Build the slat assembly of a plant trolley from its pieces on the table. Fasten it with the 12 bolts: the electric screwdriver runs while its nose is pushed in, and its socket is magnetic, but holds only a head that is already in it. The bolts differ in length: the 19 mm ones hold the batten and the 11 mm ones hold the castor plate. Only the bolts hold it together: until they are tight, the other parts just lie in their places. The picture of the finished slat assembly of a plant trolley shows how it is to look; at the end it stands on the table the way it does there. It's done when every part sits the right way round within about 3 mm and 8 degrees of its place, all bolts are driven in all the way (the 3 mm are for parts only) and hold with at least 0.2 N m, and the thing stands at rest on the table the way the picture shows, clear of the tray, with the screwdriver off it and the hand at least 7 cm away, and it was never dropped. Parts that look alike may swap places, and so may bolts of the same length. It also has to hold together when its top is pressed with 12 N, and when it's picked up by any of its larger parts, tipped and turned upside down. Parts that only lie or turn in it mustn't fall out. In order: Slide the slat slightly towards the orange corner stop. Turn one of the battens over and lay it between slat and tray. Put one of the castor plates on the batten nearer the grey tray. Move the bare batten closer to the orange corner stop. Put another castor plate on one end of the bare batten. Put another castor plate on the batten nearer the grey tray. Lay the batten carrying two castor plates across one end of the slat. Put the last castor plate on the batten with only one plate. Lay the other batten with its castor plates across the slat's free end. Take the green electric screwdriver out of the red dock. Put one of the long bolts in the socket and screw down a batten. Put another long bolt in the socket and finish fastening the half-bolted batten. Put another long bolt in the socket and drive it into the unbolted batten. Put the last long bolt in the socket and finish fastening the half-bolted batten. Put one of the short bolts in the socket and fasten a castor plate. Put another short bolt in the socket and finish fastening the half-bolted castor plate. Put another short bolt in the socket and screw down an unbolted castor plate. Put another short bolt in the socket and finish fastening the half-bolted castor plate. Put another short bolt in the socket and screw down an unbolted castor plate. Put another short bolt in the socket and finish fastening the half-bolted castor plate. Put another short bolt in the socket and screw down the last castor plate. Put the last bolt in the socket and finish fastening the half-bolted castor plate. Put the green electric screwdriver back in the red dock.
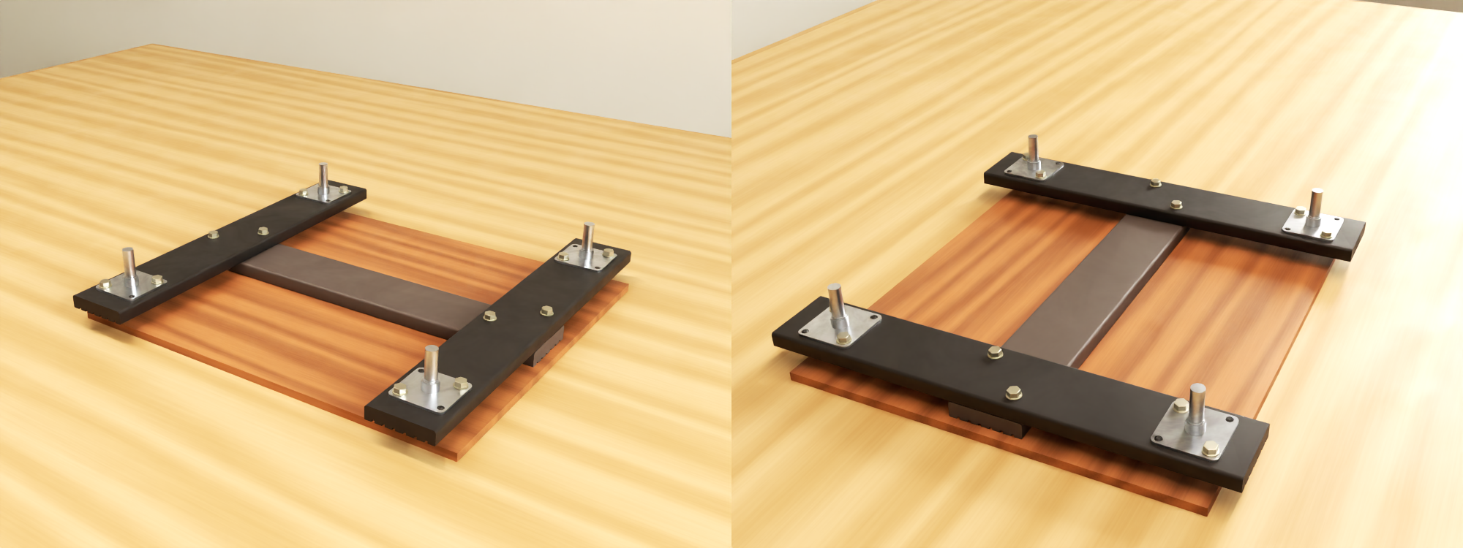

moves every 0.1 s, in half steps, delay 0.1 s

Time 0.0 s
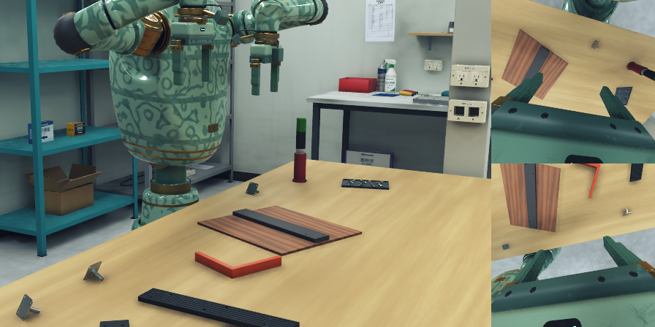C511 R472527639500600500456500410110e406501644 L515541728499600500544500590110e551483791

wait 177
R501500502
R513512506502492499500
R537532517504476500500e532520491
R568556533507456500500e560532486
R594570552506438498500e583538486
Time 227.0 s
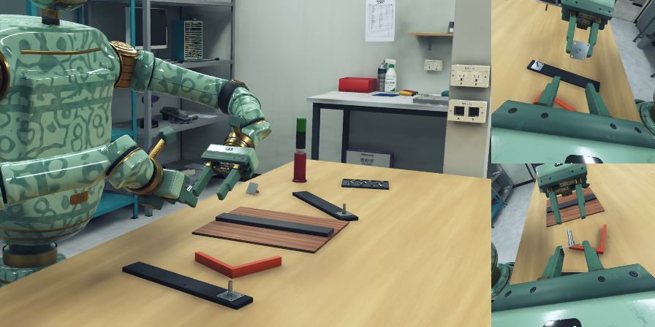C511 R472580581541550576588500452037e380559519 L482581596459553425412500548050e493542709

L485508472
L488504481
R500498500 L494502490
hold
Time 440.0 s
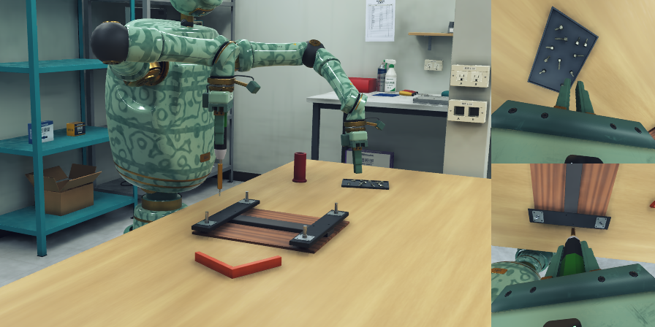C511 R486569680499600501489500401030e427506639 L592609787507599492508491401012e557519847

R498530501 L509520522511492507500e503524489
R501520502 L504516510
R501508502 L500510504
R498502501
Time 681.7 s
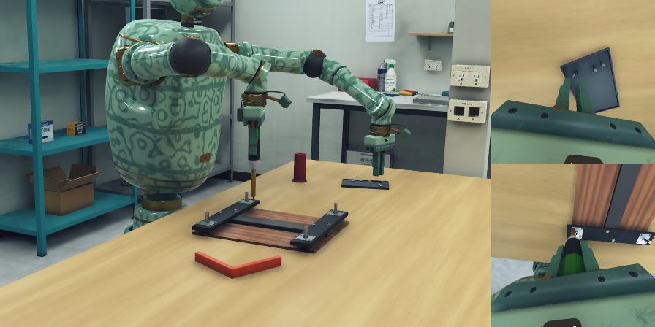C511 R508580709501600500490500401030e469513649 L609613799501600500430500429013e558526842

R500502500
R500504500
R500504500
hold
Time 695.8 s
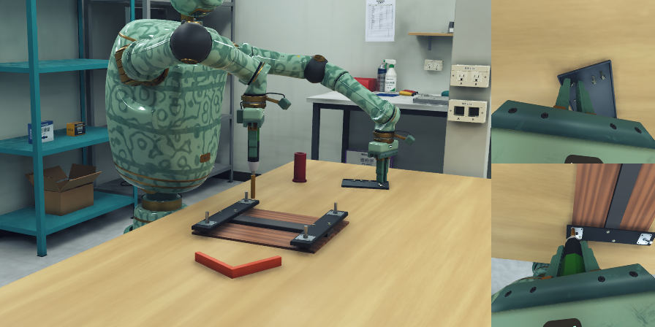C511 R507581709501600500490500401030e470505651 L612618797500600500435500424013e559531836

hold
hold
L500498500499500498497
L500498500499500498508
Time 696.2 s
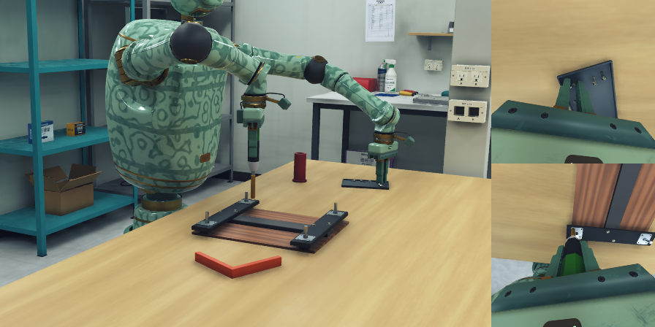C511 R507581709501600500490500401030e470505651 L612619797500600500435500424012e559531836

L498498501500500500497
L498498501500500500497
hold
hold
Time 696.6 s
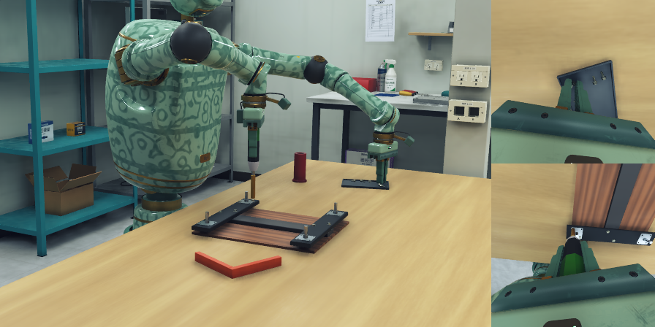C511 R507581709501600500490500401030e470505651 L612619797501600499435500424009e559531836

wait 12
L500498500500498500500
L499498498500490500500
L495496496500478500500
L492496495500460500500
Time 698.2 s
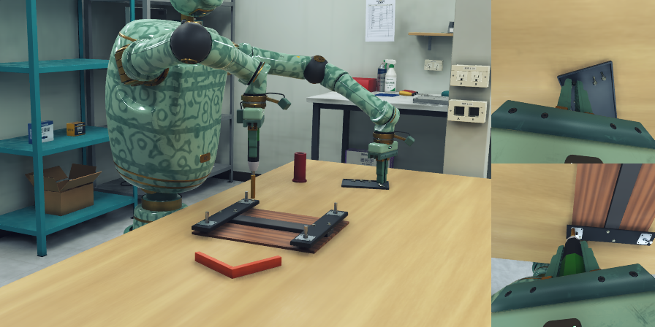C511 R507581709501600500490500401030e470505651 L612618797501600499437500422009e559531836

L491498494500444500500e503486493
L492500491500442500500
L494500490500450500500
L496500493500468500500
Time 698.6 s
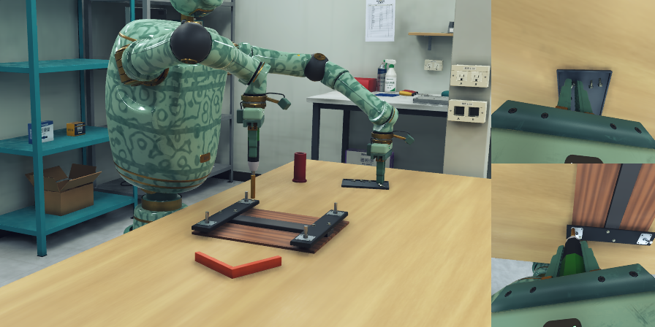C511 R507581709501600500490500401030e470505651 L610618795501600500467500406009e560529835

L496500498500486500500
hold
L498498501500500500507
hold
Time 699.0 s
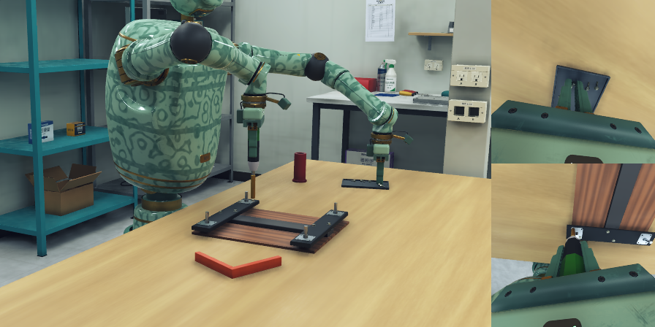C511 R507581709501600500490500401030e470505651 L610619794501600500482500402009e560529834

hold
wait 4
L498496501
L498490501500502500497
L495480503500512500500
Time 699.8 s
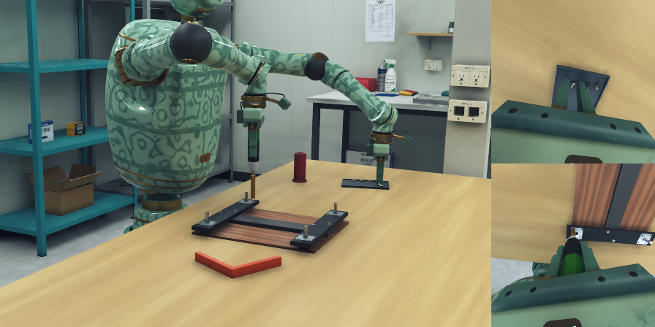C511 R507581709501600500490500401030e470505651 L610618794501600500481500402016e560528835

L490474506500524500500
L486478509500534500500
L485488510500536500500
L490494506500524500500
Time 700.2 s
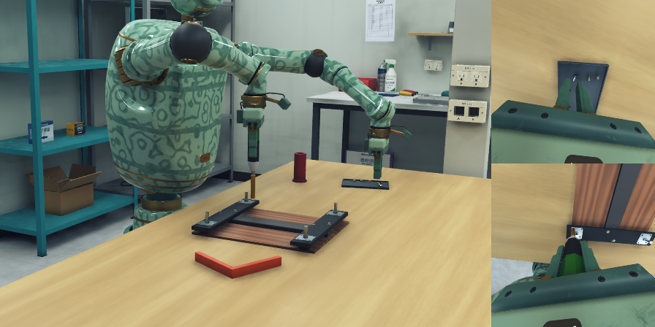C511 R507581709501600500490500401030e470505651 L608614796501600500463500407013e559526838

L497498502500510500500
L500498500
hold
hold
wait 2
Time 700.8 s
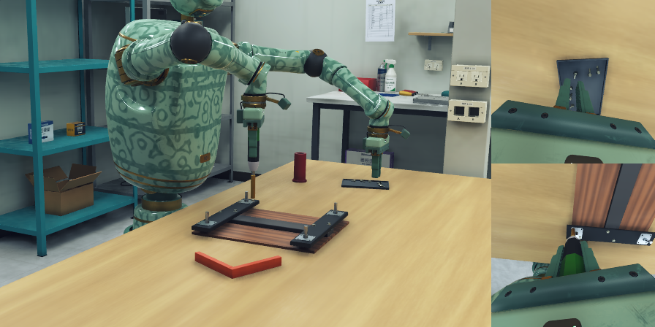C511 R507581709501600500490500401030e470505651 L607614796501600500456500410013e559526840

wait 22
L499502498500494500500
L500504496500488500500
L500508496500490500500
L500508500e503500489
L500510500500498500500
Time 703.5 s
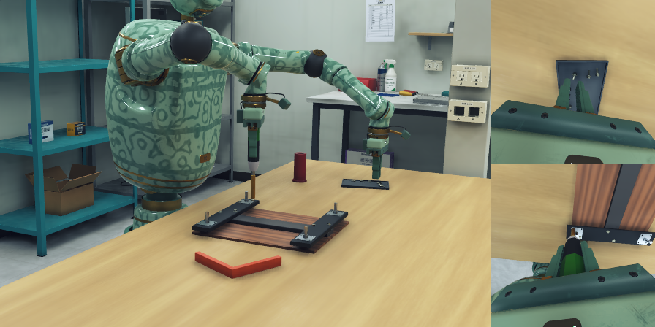C511 R507581709501600500490500401030e470505651 L607615795501600500461500408013e559526839

L500508500
L498512501
L500510500
L500508500
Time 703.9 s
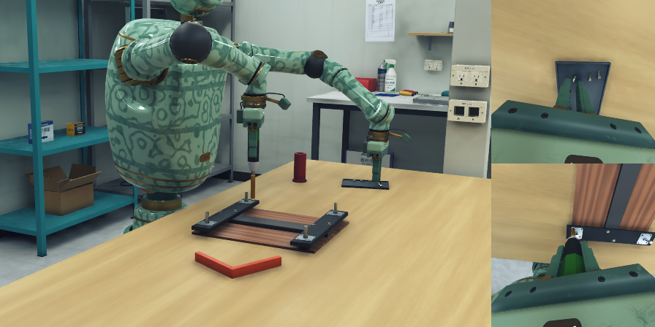C511 R507581709501600500490500401030e470505651 L607617795500600500462500407013e559527838

L497506499
L498504501
hold
hold
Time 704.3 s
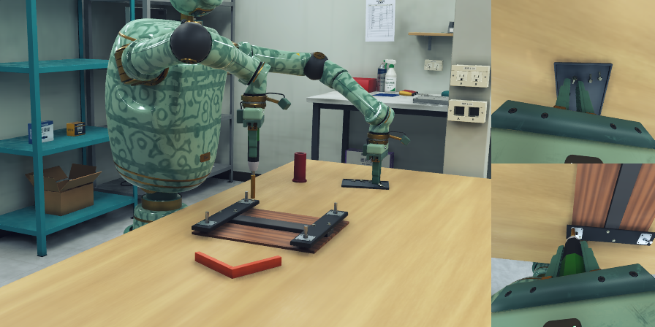C511 R507581709501600500490500401030e470505651 L607619795500600500462500407013e559528837

L497498499500500500495
hold
hold
L501500502500500500497
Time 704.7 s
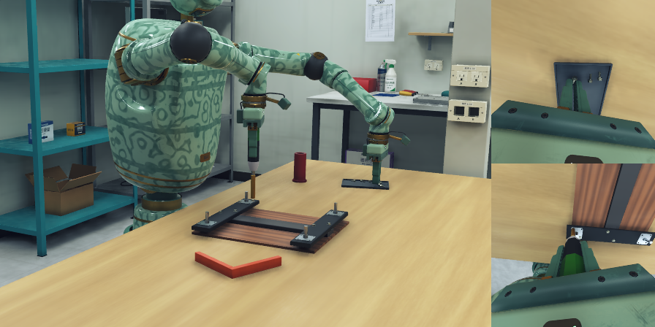C511 R507581709501600500490500401030e470505651 L607619795500600500462500407005e559528837

hold
hold
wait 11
R498494501 L497496499
R498486501 L497490499
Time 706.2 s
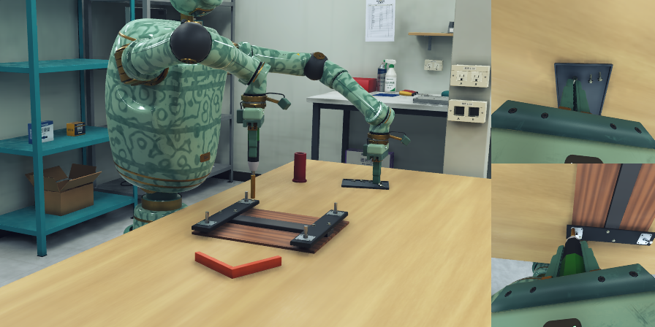C511 R507581709501600500490500401030e470505651 L607619795500600500462500407003e559528837

R498472501 L495480496497500499500
R498458501 L491472489495502496500
R503448501 L480470472490506492500
R512444500 L469474451483508485500
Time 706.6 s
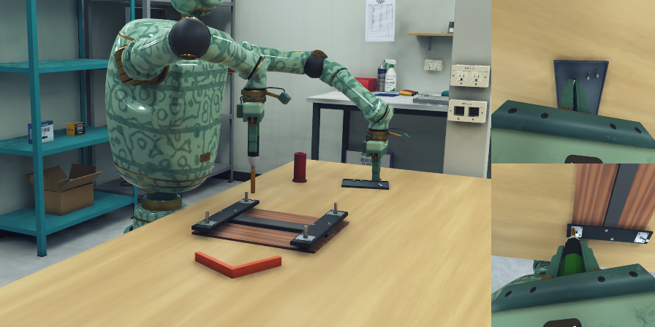C511 R507576709501600500490500401030e468502651 L606615794502600498462499408003e559526839

R532446501 L459480431476510477500e493478530
R552452503 L446486418471514473500
R570462506498500501500 L439488411467516471500
R584470506 L438488409466514469500
